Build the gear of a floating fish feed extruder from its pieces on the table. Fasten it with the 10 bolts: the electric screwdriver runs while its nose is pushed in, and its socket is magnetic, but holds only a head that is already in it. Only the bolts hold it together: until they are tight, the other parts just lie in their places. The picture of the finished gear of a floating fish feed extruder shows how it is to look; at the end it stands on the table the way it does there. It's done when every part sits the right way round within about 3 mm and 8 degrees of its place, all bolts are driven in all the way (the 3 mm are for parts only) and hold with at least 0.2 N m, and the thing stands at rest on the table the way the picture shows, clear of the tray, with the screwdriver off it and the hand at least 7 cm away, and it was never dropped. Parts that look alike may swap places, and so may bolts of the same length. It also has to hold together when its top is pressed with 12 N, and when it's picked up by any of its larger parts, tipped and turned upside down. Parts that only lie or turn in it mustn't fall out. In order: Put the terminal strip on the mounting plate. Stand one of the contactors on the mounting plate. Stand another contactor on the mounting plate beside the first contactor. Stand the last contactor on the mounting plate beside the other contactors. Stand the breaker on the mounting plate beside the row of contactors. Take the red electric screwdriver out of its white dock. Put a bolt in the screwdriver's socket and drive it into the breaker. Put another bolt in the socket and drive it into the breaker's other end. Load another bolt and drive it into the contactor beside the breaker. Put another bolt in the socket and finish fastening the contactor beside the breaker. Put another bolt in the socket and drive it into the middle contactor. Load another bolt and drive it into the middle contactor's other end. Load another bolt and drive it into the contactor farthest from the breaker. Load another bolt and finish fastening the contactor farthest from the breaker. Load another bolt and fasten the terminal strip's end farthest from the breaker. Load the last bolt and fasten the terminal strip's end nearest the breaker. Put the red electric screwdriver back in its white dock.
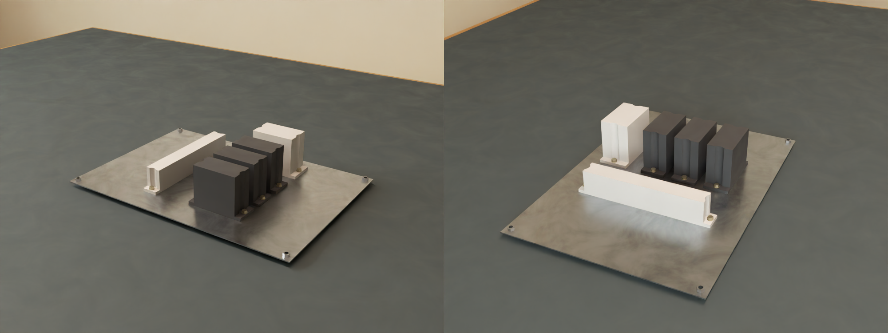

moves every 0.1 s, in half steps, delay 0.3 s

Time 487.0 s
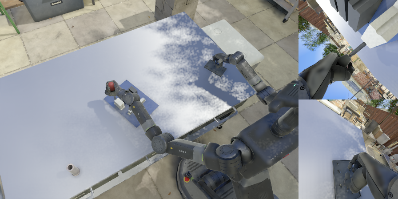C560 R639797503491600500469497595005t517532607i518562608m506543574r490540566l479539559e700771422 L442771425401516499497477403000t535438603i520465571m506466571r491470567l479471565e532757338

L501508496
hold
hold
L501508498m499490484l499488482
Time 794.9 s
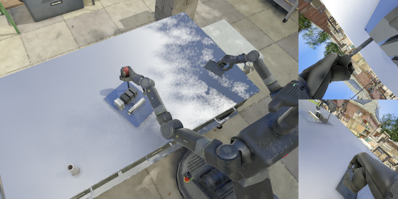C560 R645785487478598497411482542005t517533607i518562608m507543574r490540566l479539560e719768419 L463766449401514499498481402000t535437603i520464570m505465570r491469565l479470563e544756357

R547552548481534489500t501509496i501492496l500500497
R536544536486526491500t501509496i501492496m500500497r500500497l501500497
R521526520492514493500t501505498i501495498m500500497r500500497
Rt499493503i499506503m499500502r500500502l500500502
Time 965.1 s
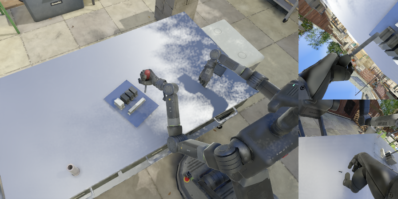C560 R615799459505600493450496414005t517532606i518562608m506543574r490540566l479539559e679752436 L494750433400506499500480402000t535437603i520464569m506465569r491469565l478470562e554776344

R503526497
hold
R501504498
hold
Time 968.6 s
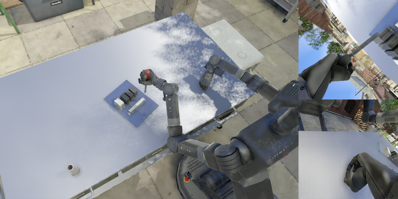C560 R616809457505600493450496414000t518538606i520551607m506544567r490540560l479540554e681756434 L494750433400506499500480402000t535437603i520464569m505465569r491469565l478470562e554776344

Rm500501498l500501499
R501494496500502500500r499501498l500501499
R501478498 L501498498
R495460490502498505500r500501499
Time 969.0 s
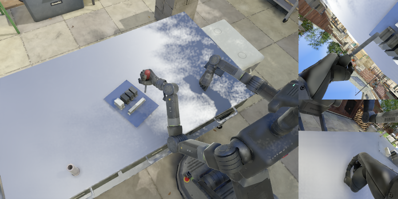C560 R616809457504600493450496414000t518538606i520551607m506544564r490541557l479541552e680758433 L494750433400506499500480402000t535437603i520464569m505465569r491469565l478470562e554776344

R481440476504492514500i500496498
R462438457508486526500r500501500
R445446440510478537500
R432464428511474548500 L506498496501502498500
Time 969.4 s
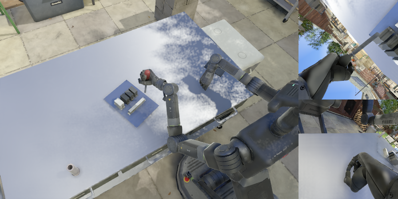C560 R615804456502600494450496413000t518538605i520551607m506545563r490542556l478542551e680760432 L494750433400506499500480402000t535437603i520464569m505465569r491469565l478470562e554776344

R425484423511470553500t500505498 L513500494501506496500
R423496422512470555500 L531504490505516491500r500489491
R423500422513470553500 L557510484510530484500
R423500422513472553500 L578516476514542477500
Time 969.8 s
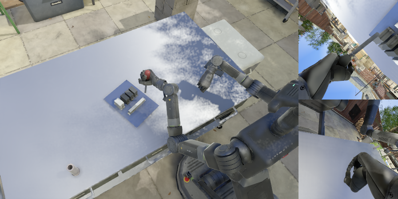C560 R603795445477597499466491407000t518538606i519551608m506545563r490543556l478542551e682764429 L494750432400506500499480402000t535437603i520464569m505465569r491469565l478470562e554776344

R423502424513472553500 L590520472516550474500i501493486
R423508424512470555500 L597522472517554474500r499490490
R422518426513470553500 L600524476518556472500
R437532438510476544500 L598526475516554472500
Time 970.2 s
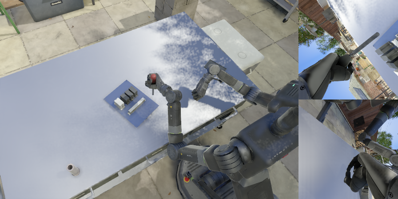C560 R586794430444583500488492401000t518538606i519551608m506545563r490543556l478542551e679772421 L506754430404516522476488404000t535437603i520464569m505465569r492469565l478470562e554781335

R458546458508484530500 L598526475516554472500r498490490
R478546478505492517500 L593530475516552474500
R494538492 L586534479514546477500
R501524498 L569542486510534482500i501493487
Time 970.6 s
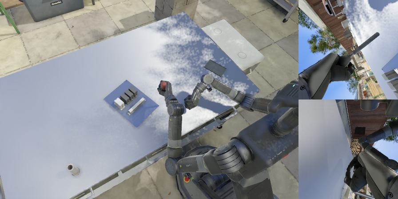C560 R571798416421560493508499400000t518538606i519551608m506545563r490543556l478542551e673778413 L525760427422527557442505419000t535437603i520464569m505465569r492469565l478470562e552784316

R504514499 L547546493506518489500
R503508499 L528542499
L519532500
R502502501 L513518500
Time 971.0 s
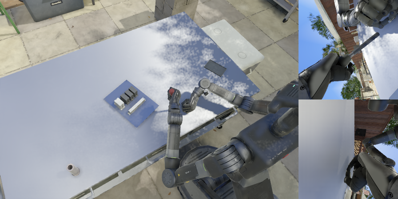C560 R569805415418557492510501401000t518538606i519551608m506545563r490543556l478542551e671780409 L541767424445530578424521438000t535437603i520464569m505465569r491469565l478470562e546781300

L506506500498502499500
Lm500488491
hold
hold
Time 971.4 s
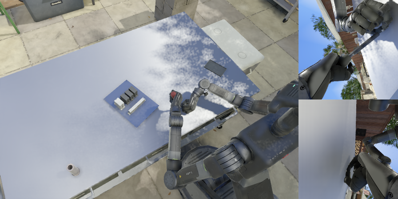C560 R569806415418557492510501401000t518538606i519551608m506545563r490543556l478542551e671780409 L544774424446530579424522439000t535437603i520464569m505465569r491469565l478470562e549782298

hold
R502500501499500502500
hold
Li500493487
R503502499 Lm500489490
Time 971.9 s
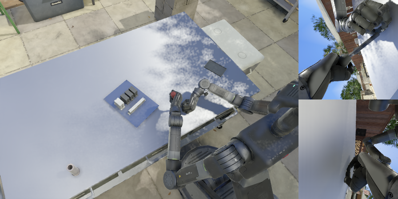C560 R569806415418557492510501401000t518539606i519551608m506545563r490543556l478542551e671780409 L544774424447530579423522440000t535437603i520464569m506465569r491469565l478470562e548781298

hold
hold
Lr499489491
hold
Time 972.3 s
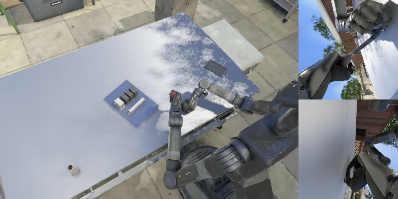C560 R569806415418556492510501401000t518539606i519551608m506545563r490543556l478542551e671780409 L544774424447530579423522440000t535437603i520464569m506465569r491469565l478470562e548781298

hold
hold
hold
hold
Li501493487
hold
Lm499489490r499490490
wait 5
Ll500489485
hold
hold
hold
Lr498490490
hold
Lm500489490
hold
hold
hold
hold
Rt500504498
hold
hold
hold
Lr499489491
Ri501495497
hold
hold
hold
Lr499490490
Lm500488491
hold
hold
L504502499
L505510498
L507514498l499489485
L506512500m500489490
L506506502
L504504501
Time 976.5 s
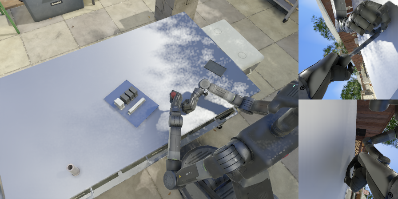C560 R569806414418556492510501401000t518538606i519551608m506545563r490543556l478542551e671780409 L545775424447530579423522440000t535437603i520464569m506465569r491469565l479470562e549782297

L504502501
L504502499
L504506501
L506512502i500492488
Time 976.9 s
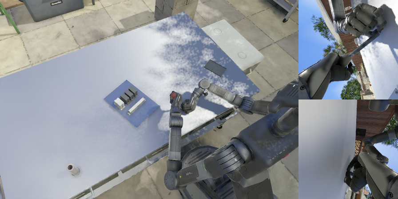C560 R569806414418556492510501401000t518538606i519551608m506545563r490543556l478542551e671780409 L545777424447530579423522440000t535437603i520464569m506465569r491469565l478470562e549782297

L508514501
L507510498
R502500501
L503506503t499498499
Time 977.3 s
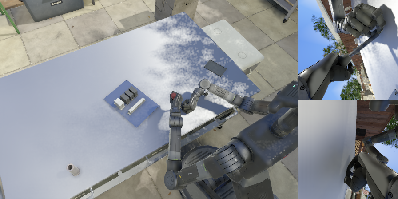C560 R569806414418556492510501401000t518538606i519551608m506545563r490543556l478542551e671780409 L545777425447530579423522440000t535437603i520464569m506465569r491469565l478470562e549782297

R502502501
L505504498
L505504498i501493487
L504504501
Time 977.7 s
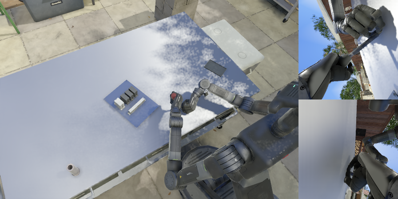C560 R569806414418556492510501401000t518538606i519551608m506545563r490543556l478542551e671780409 L546778425447531579423522440000t535437603i519464569m506465569r491469565l478470562e550782297

Lr498490490l500489485
L504504499
hold
L504504501m499489490
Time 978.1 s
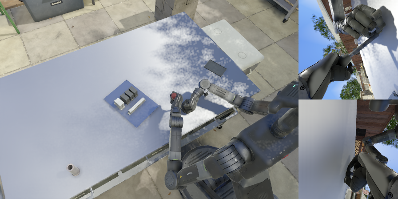C560 R569806414418556492510501401000t518538606i519551608m506545563r490543556l478542551e671780409 L546778425447531579423522440000t535437603i520464569m506465569r491469565l478470562e550783297

hold
L502502501
L501498498
L499494497
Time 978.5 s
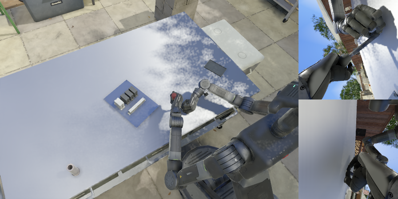C560 R569806414418556492510501401000t517538606i519551607m506545563r490543556l478542551e671780409 L546778425447531579423522440000t535437603i520464569m505465569r491469565l478470562e550783298

L499494497
L499490497r499490490
L497486497
L496484499499500502500m500489490
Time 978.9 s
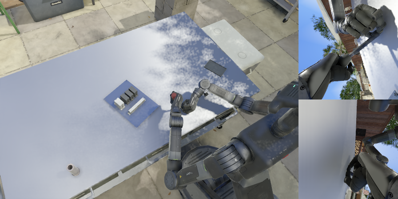C560 R569806414418556492510501401000t517538606i519551607m506545563r490543556l478542551e671780409 L546778425447531579423522440000t535437603i520464569m505465569r491469565l478470562e550782297

L494482500
L494480500
L492478499
Ri501496498 L494476498
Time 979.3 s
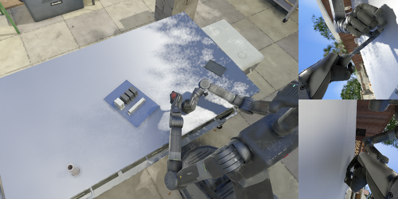C560 R569806414418556492510501401000t517538606i519551608m506545563r490543556l478542551e671780409 L545776424446530579423522440000t535437603i520464569m505465569r491469565l479470562e550782297

L496480499
hold
hold
L502496501
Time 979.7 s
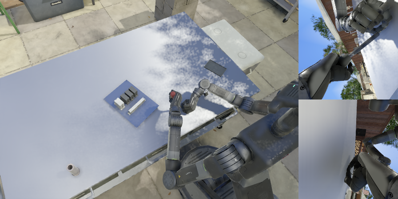C560 R569806414418556492510501401000t517539605i519550607m506545563r490543556l478542551e671780409 L543772424446530579423521440000t535437603i520464569m505465569r491469565l478470562e547781298

Ll499489485
hold
hold
hold
Lr499489491
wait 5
Lr499490490
hold
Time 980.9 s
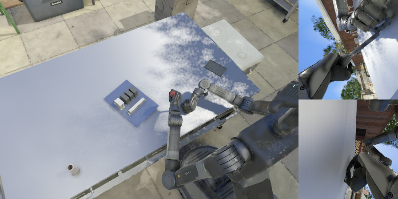C560 R569806414418556492510501401000t517539605i520550607m506545563r490543556l478542551e671780409 L543771424446530579423521440000t535437603i520464569m505465569r491469565l478470562e546780298

hold
Ll500489485
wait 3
Lm500488491
hold
hold
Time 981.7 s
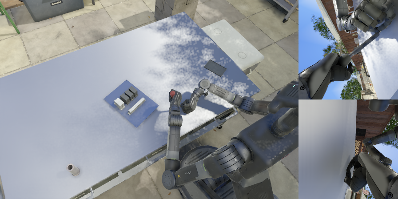C560 R569806414418556492510501401000t517539605i520550607m506545563r490543556l478542551e671780409 L543771424446530579423521440000t535437603i520464569m505465569r491469565l478470562e546780298

hold
Lm500489490
hold
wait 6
Lr498490490
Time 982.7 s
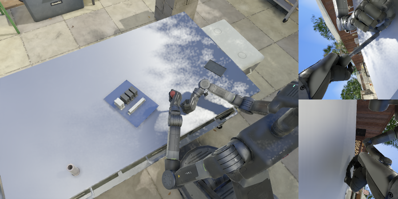C560 R569806414418556492510501401000t517539605i520550607m506545563r490543556l478542551e671780409 L543771424446530579423521440000t535437603i520464569m506465569r491469565l479470562e546780298

Ll499489485
Rt501505498i500495497 L500496500
R504500501t502511494i502490493m500500502r500500501l500500501 L494478498e497496503
R508496501t503515491i503487490 L482458496
R522482503t502510494i502492494r500499502l501499502 L462446489497492501500
R536464506497504501500t501505498i500498498m500500502r500500504l500499503 L443450482494484504500
R542436515493510502500t501495501i499509501m500500506r500499504l500499505e550498522 L424458474493476508500
R540414520489518500500t500492501i498512501m500499505r500499503l500499503 L411468469492470510500
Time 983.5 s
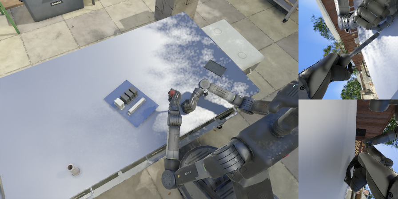C560 R570806414418557492510501401000t517540606i520549607m506544564r490543557l478542552e672780409 L541768424446530579423521440000t535437603i520464569m506465569r491469565l478470562e545779298

R536400523485522499500t500492501m500500503r500500502l500500502 L404476466492468510500r499490490
R534396525483526500500m500500502r500500502l500500502 L402480466492466510500
R540402531479532499500m500500502r500500502 L402480466492464512500e503504510
R547410540475540500500m500500502r500500502 L401482468492464512500
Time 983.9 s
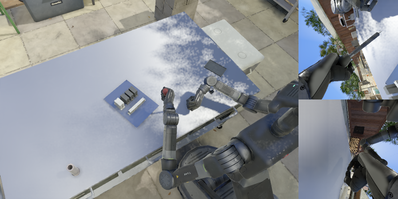C560 R577795417417556496504497400000t518537606i519557607m506544569r490542561l478540556e680780412 L526760419434530569432515429000t535437603i520464569m506465569r491469565l478470562e542777298

R557430548470546500500m500500502r500500502l501500501 L401480468492466512500
R561448551468548500500m500500502r500499502l501499502 L402480466492466510500i501493486
R562460553468550500500m500500502l500499501 L400480465490464511500
R562464553468550500500l500499501 L404482466490464511500e496500530
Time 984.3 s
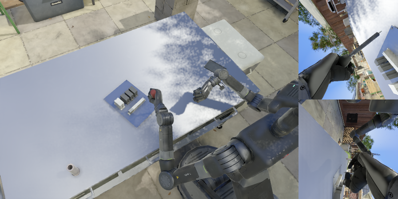C560 R584776424418557506482484403005t517533606i518562608m506544572r490542564l478540558e688779414 L505757411418527550449507414000t535437603i520464569m506465569r491469565l478470562e542777299

R562468552468550500500 L403482468492464512500m499489490l500489485
R561468551469550498500 L403482468492466510500
R560466553469550498500 L405488469492466510500
R560466553468550500500 L413502470492470510500
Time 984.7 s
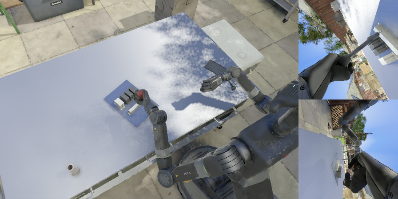C560 R596768435423560520452465420005t517532606i518562608m506544574r490541566l478539559e701781411 L485753404407522528471498404000t535437603i520464569m506465569r491469565l478470562e540775302

R560466553468550500500 L446532483495480507500
R560466553469552498500 L480554497497490503500
R560464553469552498500 L506568508
R560466553468552500500 L512562508500498500500i501493487
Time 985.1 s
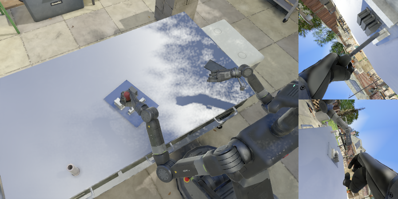C560 R609762446433567531428451450005t517532606i518562608m506544574r490541566l479539560e711781408 L466752397402516506493492401000t535437603i520464569m505465569r491469565l478470562e538774308

R559466555468550500500 L509542505
R557466554469550498500 L506518502
R559464555469550498500 L502500501m500489490
R559466555469550498500e489486526
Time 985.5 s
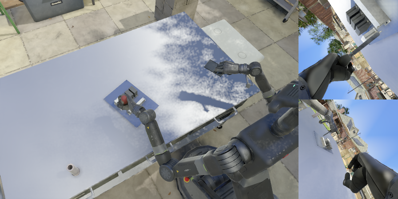C560 R621756456445575537417445489005t517532606i518562608m506544574r490541566l479539560e717779407 L463763397401515501498491400000t535437603i520464569m505465569r491469565l478470562e544779310

R561464555469550498500
R557464554471550498500
R551468548473544497500
R542476538477536498500
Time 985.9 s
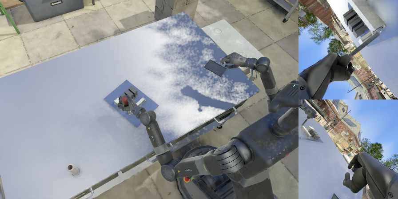C560 R633750467459584536419448529005t517532606i518562608m506544574r490541566l479539560e717776411 L464766398401514500498491400000t535437603i520464569m505465569r491469565l478470562e545780310

R526484522487522500500
Lr499489491
hold
R501498498501500498500 Ll499489485
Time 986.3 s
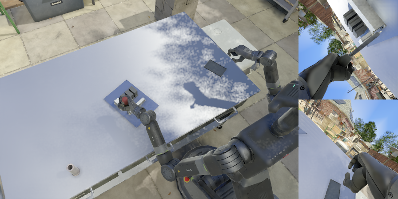C560 R644744476470590530432457560005t517532606i518562608m506544574r490541566l479539560e715771418 L464766398401514500498491400000t535437603i520464569m505465569r491469565l478470562e545780310

hold
R503498499
hold
hold
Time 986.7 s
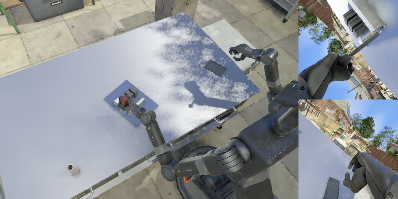C560 R645744477471591530435459564005t517532606i518562608m506544574r490541566l479539560e715770419 L464766398401514500498491400000t535437603i520464569m505465569r491469565l478470562e545780310

Li500493487
Lr499490490
hold
hold
hold
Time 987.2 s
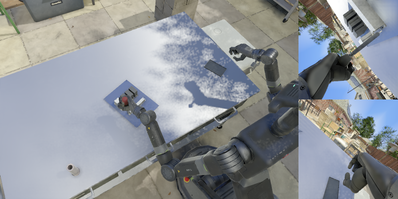C560 R645744478472591530435459564005t517532606i518562608m506544574r490541566l479539560e715770419 L464766398401514500498491400000t535437603i520464569m505465569r491469565l478470562e545780310

hold
Li501493487
hold
Ll500489485
hold
hold
Lm500488491
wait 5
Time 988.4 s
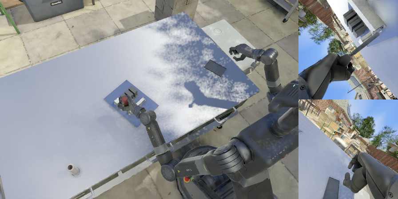C560 R645744478472591530435459564005t517532606i518562608m506544574r490541566l479539560e715770419 L464766398401515500498491400000t535437603i520464569m506465569r491469565l479470562e545780310

hold
hold
hold
hold
hold
Lm499489490
Ll499489485
hold
hold
Lm500489490
hold
Lr498490491
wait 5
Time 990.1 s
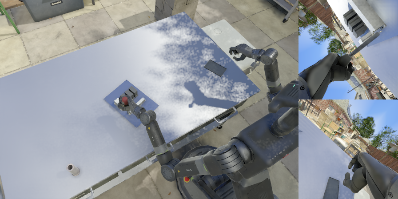C560 R645744478472591530435459564005t517532606i518562608m506544574r490541566l479539560e715770419 L464766398401515500498491400000t535437603i520464569m505465569r491469565l478470562e545780310

hold
hold
Ll500489485
hold
Lr499490490
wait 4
L503498499
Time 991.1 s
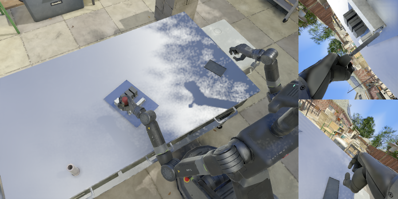C560 R645744478472591530435459564005t517532606i518562608m506544574r490541566l479539560e715770419 L464766398401514500498491400000t535437603i520464569m505465569r491469565l478470562e545780310

L504500501
L505502504
L507502505
L505502504
L504502501
hold
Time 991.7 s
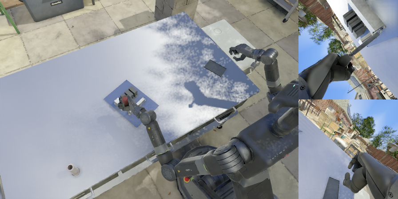C560 R645744478472591530435459564005t517532606i518562608m506544574r490541566l479539560e715770419 L464767398401515500498491400000t535437603i520464569m505465569r491469565l478470562e545780310

L503498499
L501498498
hold
Lr499489491
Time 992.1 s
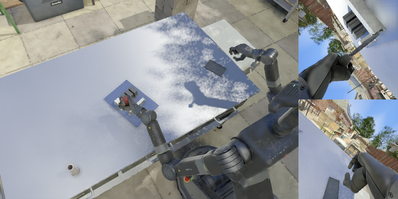C560 R645744478472591530435459564005t517532606i518562608m506544574r490541566l479539560e715770419 L465768399401514500498491400000t535437603i520464569m505465569r491469565l478470562e546781311

L503496499
hold
Ll499489485
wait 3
Lr499490490
hold
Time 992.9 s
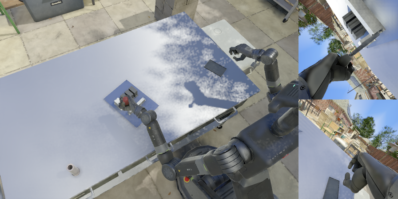C560 R645744478472591530435459564005t517532606i518562608m506544574r490541566l479539560e715770419 L465768399401514500498491400000t535437603i520464569m505465569r491469565l478470562e546781311

hold
hold
hold
Lm500488491
hold
Li500493487
hold
hold
Ll500489485
hold
Lm500489490
hold
hold
hold
hold
hold
hold
Li501493487
hold
hold
Lm499489490
hold
hold
Ll499489485
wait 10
Lr498490490
hold
Lm500488491
Ll500489485
hold
L501498498
hold
Lm500489490
L503498499
Lr499489491
L502500501
hold
hold
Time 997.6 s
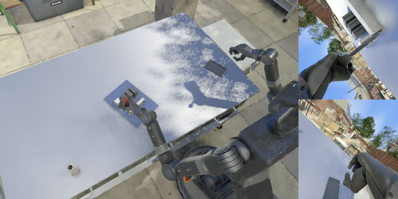C560 R645744478472591530435459564005t517532606i518562608m506544574r490541566l479539560e715770419 L465768399401515500498491400000t535437603i520464569m506465569r491469565l478470562e546781311

L501498498
hold
hold
Lr499490490
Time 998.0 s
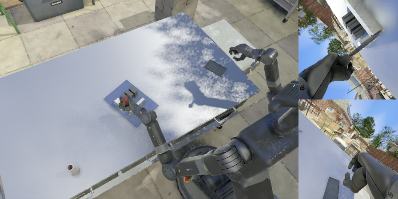C560 R645744478472591530435459564005t517532606i518562608m506544574r490541566l479539560e715770419 L465769399401515500498491400000t535437603i520464569m506465569r491469565l478470562e547781311

hold
hold
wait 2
L501500498
L501506498
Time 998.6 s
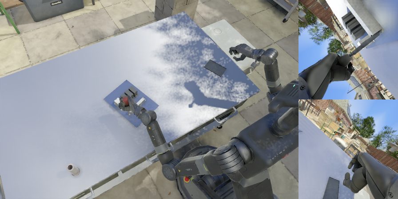C560 R645744478472591530435459564005t517532606i518562608m506544574r490541566l479539560e715770419 L465769399401515500498491400000t535437603i520464569m506465569r491469565l478470562e547781311

L501510498l499489485
L500510500
L500512500
L498512499500500500500
